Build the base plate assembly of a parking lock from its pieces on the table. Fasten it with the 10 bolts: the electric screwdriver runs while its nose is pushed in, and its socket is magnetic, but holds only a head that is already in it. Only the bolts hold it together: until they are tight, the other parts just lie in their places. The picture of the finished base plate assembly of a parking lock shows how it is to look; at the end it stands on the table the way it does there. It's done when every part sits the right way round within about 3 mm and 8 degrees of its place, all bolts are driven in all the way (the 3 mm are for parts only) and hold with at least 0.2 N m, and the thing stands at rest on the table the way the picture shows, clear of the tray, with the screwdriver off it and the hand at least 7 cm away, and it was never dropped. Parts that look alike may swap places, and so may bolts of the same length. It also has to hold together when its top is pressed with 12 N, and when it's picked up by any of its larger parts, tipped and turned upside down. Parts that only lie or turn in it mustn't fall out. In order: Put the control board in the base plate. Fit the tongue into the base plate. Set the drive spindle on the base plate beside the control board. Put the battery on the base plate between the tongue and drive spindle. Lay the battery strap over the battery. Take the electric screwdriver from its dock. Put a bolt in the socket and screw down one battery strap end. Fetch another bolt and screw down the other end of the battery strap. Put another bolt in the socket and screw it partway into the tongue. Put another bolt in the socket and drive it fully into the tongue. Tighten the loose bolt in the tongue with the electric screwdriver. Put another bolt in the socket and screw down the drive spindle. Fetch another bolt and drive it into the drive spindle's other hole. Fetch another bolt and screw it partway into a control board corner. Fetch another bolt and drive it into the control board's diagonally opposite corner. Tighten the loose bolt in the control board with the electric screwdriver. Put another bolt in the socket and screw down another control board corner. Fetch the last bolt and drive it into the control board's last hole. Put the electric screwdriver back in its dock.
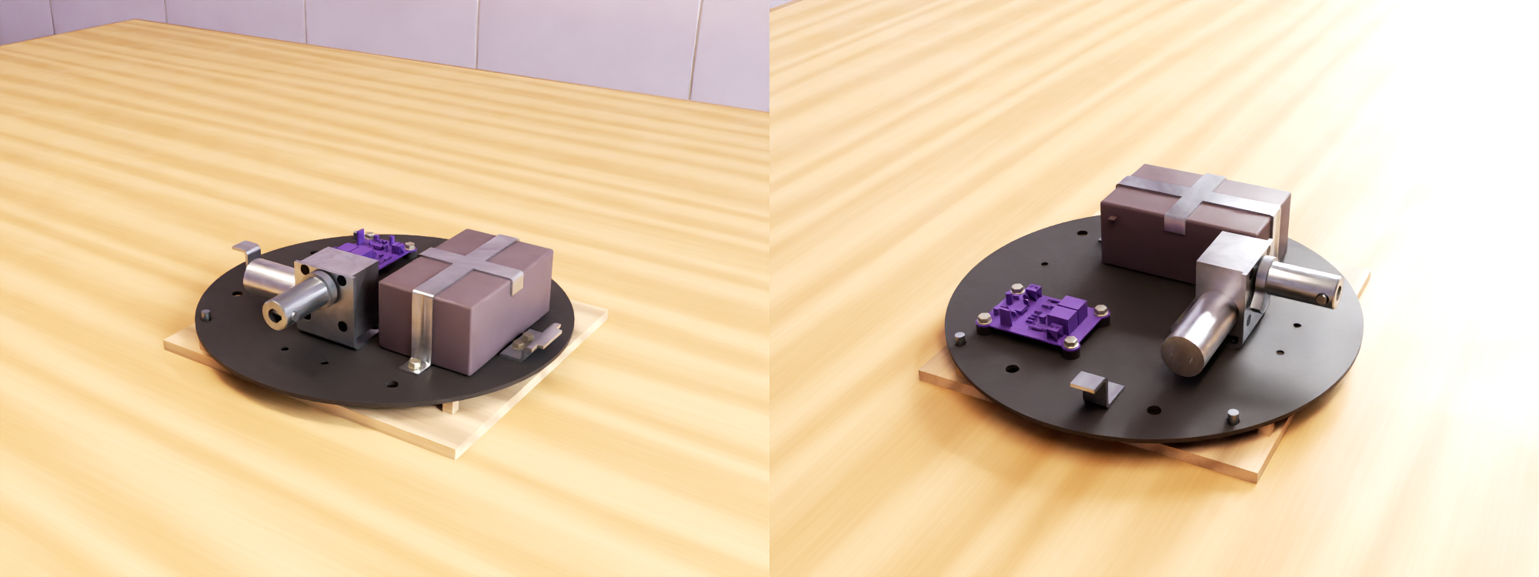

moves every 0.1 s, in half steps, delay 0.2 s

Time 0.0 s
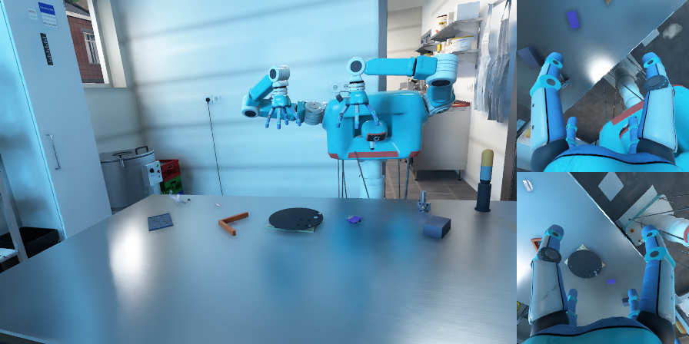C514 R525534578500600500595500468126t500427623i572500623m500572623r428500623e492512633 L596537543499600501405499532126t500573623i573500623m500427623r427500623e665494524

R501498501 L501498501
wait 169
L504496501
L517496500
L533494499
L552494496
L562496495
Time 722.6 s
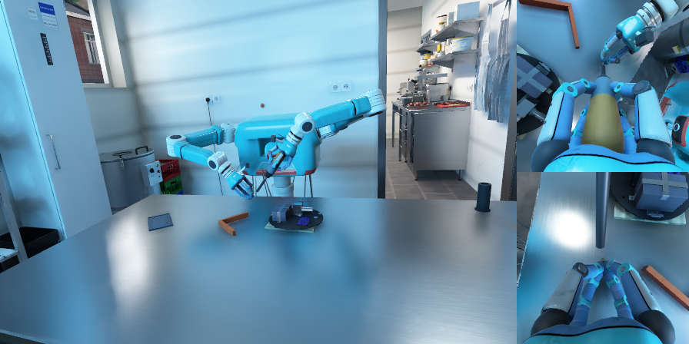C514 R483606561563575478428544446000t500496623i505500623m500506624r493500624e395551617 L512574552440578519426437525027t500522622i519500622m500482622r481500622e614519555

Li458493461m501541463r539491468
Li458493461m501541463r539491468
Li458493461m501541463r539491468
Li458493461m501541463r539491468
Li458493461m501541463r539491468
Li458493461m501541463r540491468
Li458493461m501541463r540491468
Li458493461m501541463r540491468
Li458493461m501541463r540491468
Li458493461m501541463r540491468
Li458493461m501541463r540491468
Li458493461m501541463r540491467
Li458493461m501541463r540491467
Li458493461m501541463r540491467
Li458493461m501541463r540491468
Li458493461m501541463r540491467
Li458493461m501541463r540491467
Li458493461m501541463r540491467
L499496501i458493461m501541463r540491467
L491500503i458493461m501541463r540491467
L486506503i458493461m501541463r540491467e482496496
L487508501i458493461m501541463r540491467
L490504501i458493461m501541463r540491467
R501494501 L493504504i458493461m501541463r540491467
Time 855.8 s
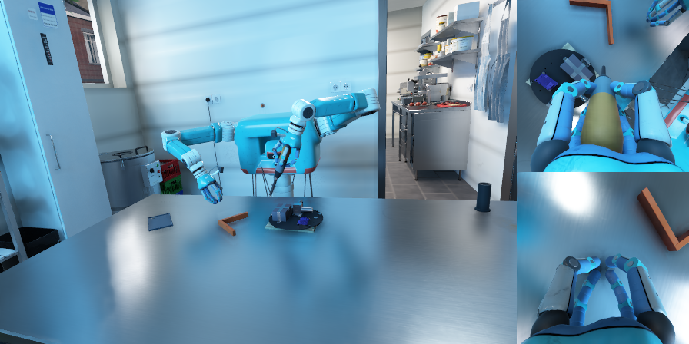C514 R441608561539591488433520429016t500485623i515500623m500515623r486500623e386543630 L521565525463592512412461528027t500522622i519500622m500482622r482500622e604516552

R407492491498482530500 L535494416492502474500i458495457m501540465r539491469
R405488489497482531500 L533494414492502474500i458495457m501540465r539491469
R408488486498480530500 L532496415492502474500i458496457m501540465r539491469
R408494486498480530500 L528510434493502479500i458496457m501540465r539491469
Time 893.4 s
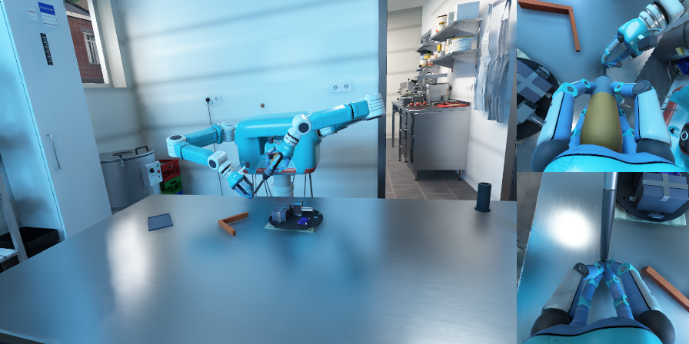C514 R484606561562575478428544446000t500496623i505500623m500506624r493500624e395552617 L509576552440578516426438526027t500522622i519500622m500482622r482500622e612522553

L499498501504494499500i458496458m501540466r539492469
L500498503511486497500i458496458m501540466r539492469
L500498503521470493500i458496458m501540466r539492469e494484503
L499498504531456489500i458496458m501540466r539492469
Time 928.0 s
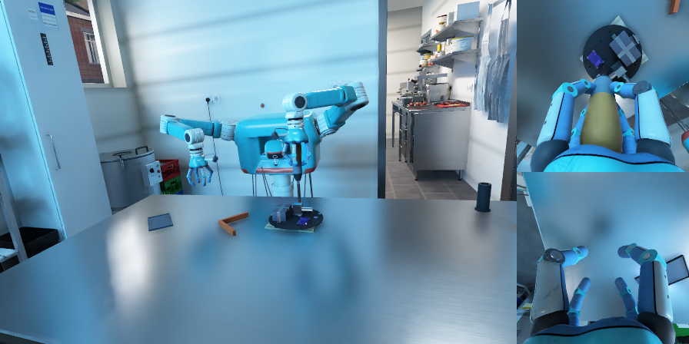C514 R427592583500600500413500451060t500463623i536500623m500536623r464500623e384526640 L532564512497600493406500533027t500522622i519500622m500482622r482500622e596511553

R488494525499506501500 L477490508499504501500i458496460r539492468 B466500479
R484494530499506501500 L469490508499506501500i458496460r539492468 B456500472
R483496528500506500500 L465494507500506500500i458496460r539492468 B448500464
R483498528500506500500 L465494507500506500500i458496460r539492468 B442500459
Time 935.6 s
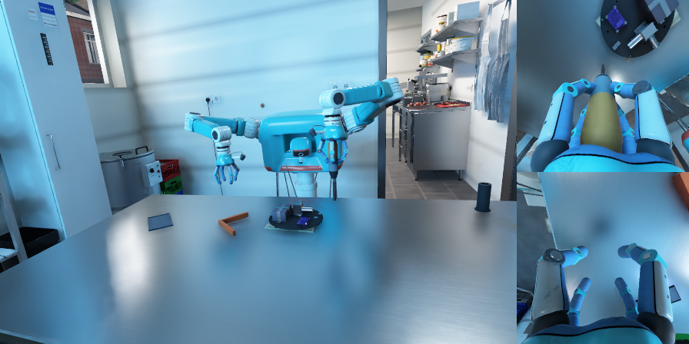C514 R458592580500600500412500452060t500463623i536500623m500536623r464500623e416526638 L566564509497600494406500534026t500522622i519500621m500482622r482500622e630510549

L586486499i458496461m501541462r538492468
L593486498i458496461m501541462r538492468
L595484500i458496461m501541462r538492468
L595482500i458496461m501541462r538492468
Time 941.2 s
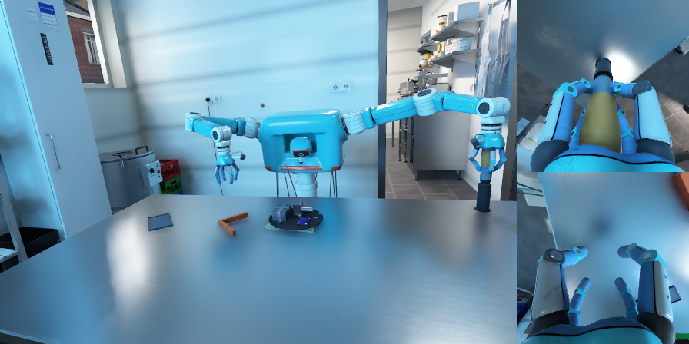C514 R458592580500600500412500452060t500463623i536500623m500536623r464500623e416526638 L698583505498600499406498533026t500522622i519500622m500482622r482500622e681524576

Li458496461m501541462r538492469
Li458496461m501541462r538492469
Li458496461m501541462r538492469
L500500500t500485493i474498485m501525485r523497487
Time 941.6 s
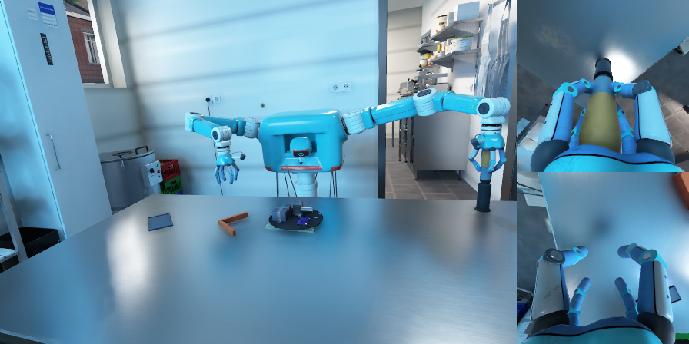C514 R458592580500600500412500452060t500463623i536500623m500536623r464500623e416526638 L698583505498600499406498533026t500522622i519500622m500482622r482500622e681524576

Lt500501500i499500500m500501500r501500500
Lt500502500i501500500m500499500r499500500
Lt500502500i502500500m500498500r498500500
Lt500503500i502500500m500497500r497500500
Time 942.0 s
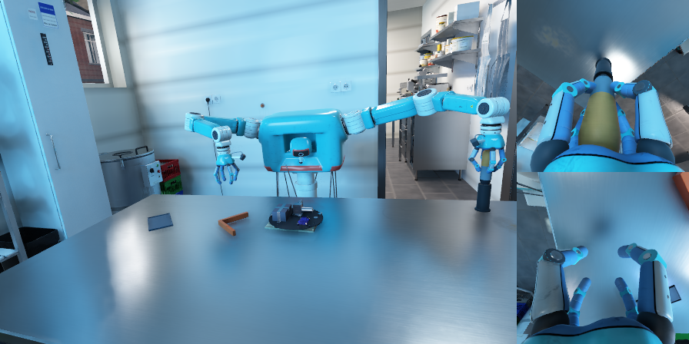C514 R458592580500600500412500452060t500463623i536500623m500536623r464500623e416526638 L698583504498600499406499533030t500524622i521500623m500480623r481500623e681524576

Lt500508500i509500500m500489500r488500500
Lt500518501i518500501m500477500r477500500
Lt500515501i518500500m500480500
Lt500509501i513500500m500487500r487500500
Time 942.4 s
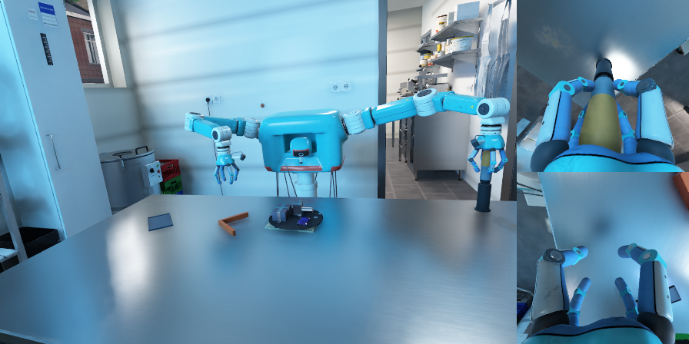C514 R458592580500600500412500452060t500463623i536500623m500536623r464500623e416526638 L698584504498600499406499533048t500533622i529500623m500471623r470500623e681525576

Li506500500r496500500
Lm500499500
hold
hold
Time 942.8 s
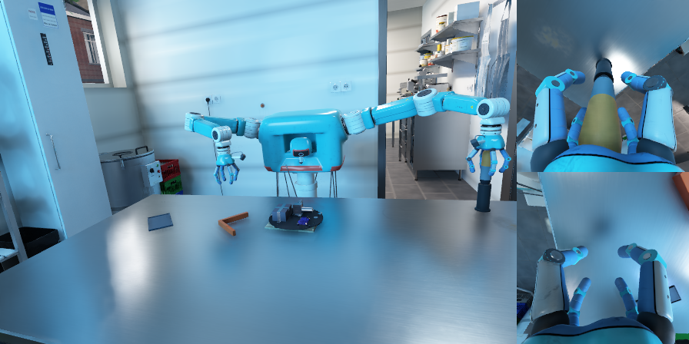C514 R458592580500600500412500452060t500463623i536500623m500536623r464500623e416526638 L698584504498600499406499533070t500542623i541500623m500458623r458500623e681525576

hold
L501488501
L500476503
L499462501
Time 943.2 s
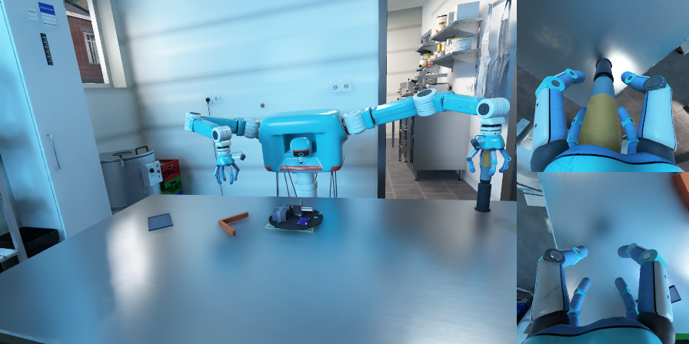C514 R458592580500600500412500452060t500463623i536500623m500536623r464500623e416526638 L698582504498600499406498533070t500542623i541500623m500458623r458500623e681524576

L499448501
L500436500
L500426500
L500426500e483478489
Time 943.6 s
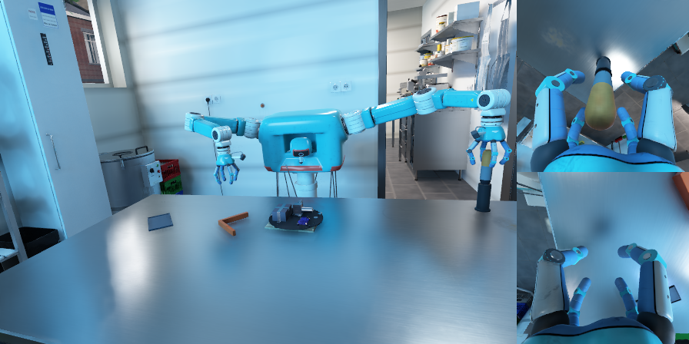C514 R458592580500600500412500452060t500463623i536500623m500536623r464500623e416526638 L698571504498600499406498533070t500542623i541500623m500458623r458500623e680522576

L501432501
L501444501
L503460503
L501476501
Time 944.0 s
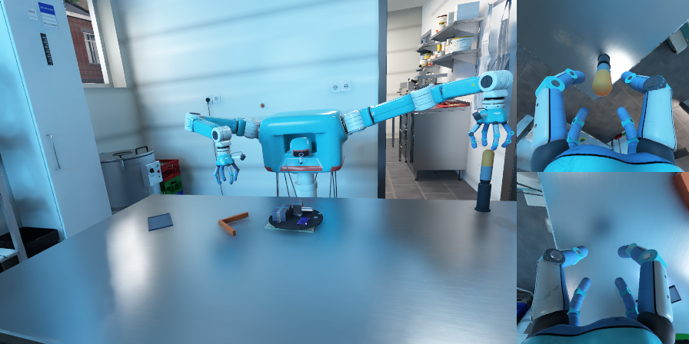C514 R458592580500600500412500452060t500463623i536500623m500536623r464500623e416526638 L698558504498600499406498533070t500542623i541500623m500458623r458500623e677518573

L500488500
hold
hold
hold
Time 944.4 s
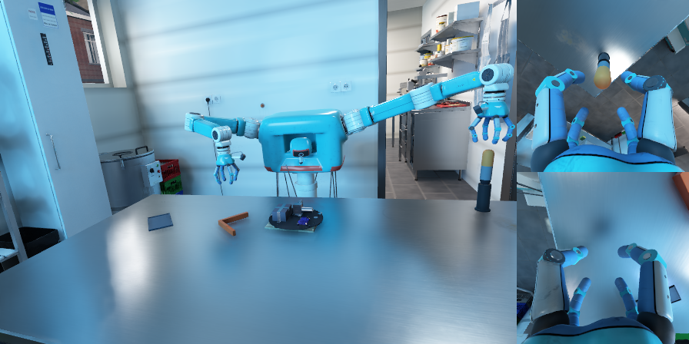C514 R458592580500600500412500452060t500463623i536500623m500536623r464500623e416526638 L698556504498600499406499533070t500542623i541500623m500458623r458500623e676518573

hold
hold
hold
hold
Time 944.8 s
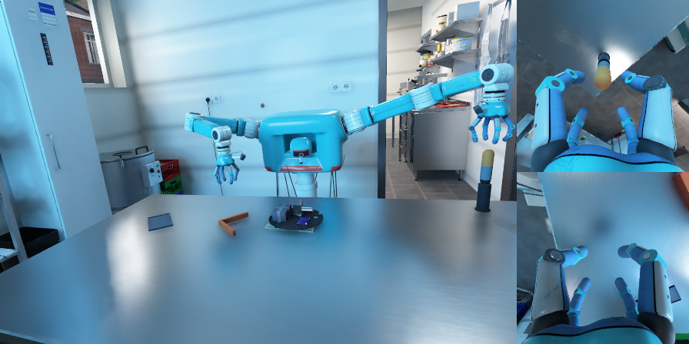C514 R458592580500600500412500452060t500463623i536500623m500536623r464500623e416526638 L698556504498600499406499533070t500542623i541500623m500458623r458500623e676518573

hold
hold
hold
hold
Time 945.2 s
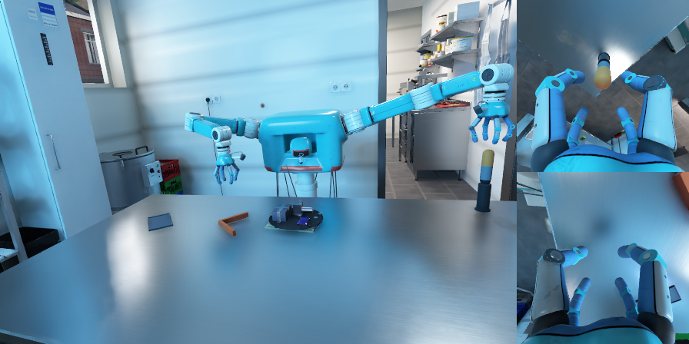C514 R458592580500600500412500452060t500463623i536500623m500536623r464500623e416526638 L698556504498600499406499533070t500542623i541500623m500458623r458500623e676518573

L500496503
hold
hold
hold
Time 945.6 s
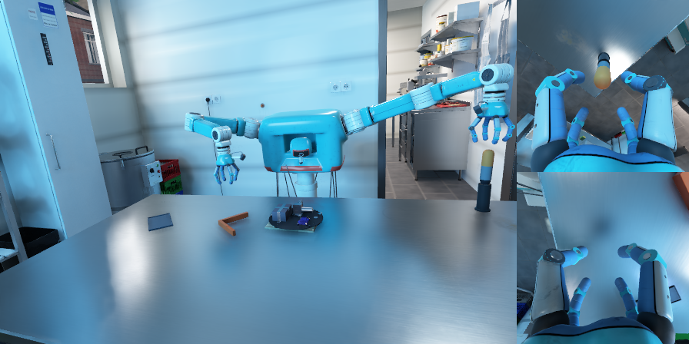C514 R458592580500600500412500452060t500463623i536500623m500536623r464500623e416526638 L698556504498600499406499533070t500542623i541500623m500458623r458500623e676518573

hold
hold
hold
hold
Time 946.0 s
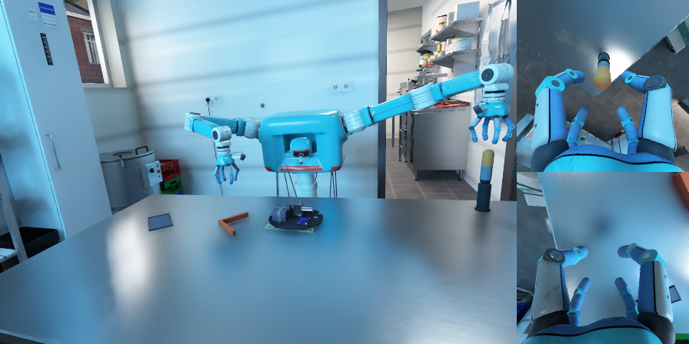C514 R458592580500600500412500452060t500463623i536500623m500536623r464500623e416526638 L698556504498600499406499533070t500542623i541500623m500458623r458500623e676518573

hold
hold
hold
hold
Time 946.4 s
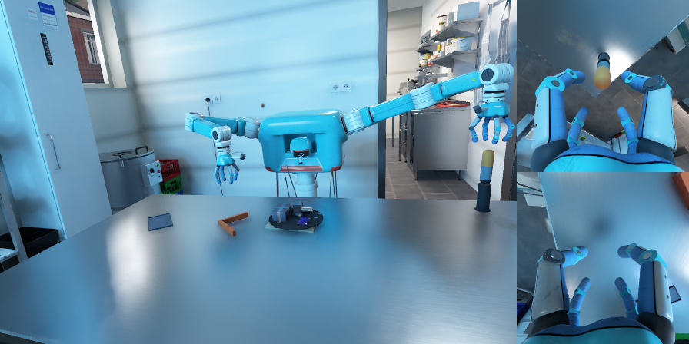C514 R458592580500600500412500452060t500463623i536500623m500536623r464500623e416526638 L698556504498600499406499533070t500542623i541500623m500458623r458500623e676518573

hold
hold
hold
hold
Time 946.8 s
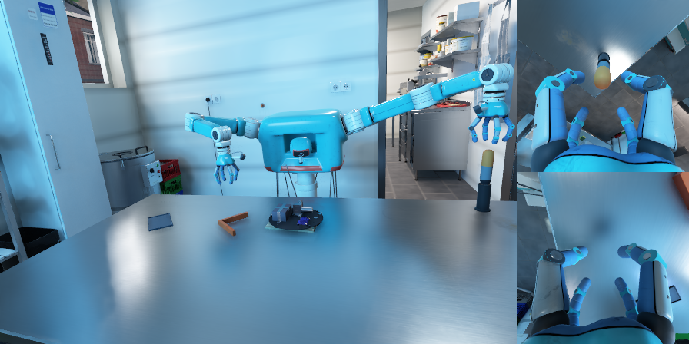C514 R458592580500600500412500452060t500463623i536500623m500536623r464500623e416526638 L698556504498600499406499533070t500542623i541500623m500458623r458500623e676518573

hold
hold
hold
hold
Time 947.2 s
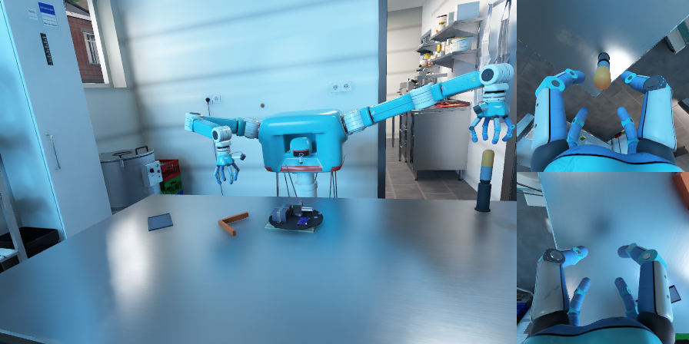C514 R458592580500600500412500452060t500463623i536500623m500536623r464500623e416526638 L698556504498600499406499533070t500542623i541500623m500458623r458500623e676518573

hold
hold
hold
hold
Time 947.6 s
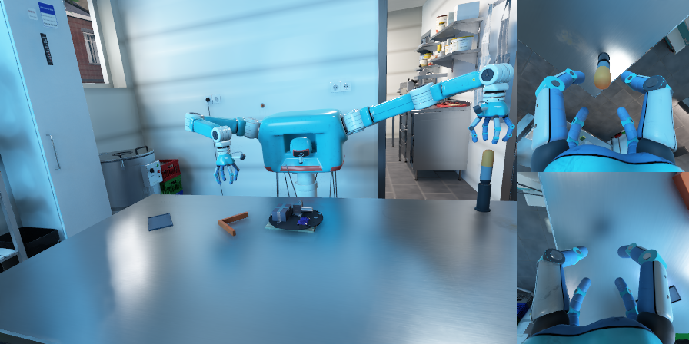C514 R458592580500600500412500452060t500463623i536500623m500536623r464500623e416526638 L698556504498600499406499533070t500542623i541500623m500458623r458500623e676518573

hold
hold
hold
hold
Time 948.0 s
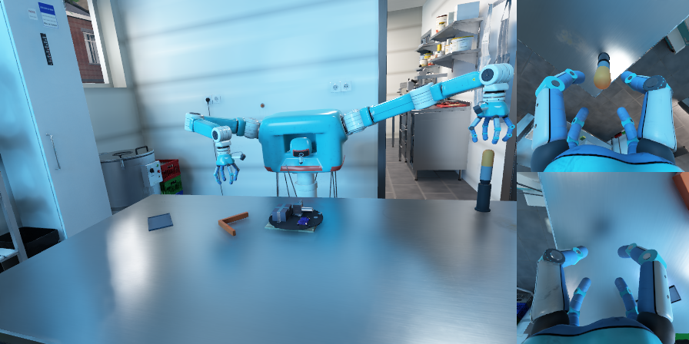C514 R458592580500600500412500452060t500463623i536500623m500536623r464500623e416526638 L698556504498600499406499533070t500542623i541500623m500458623r458500623e676518573

hold
hold
hold
hold
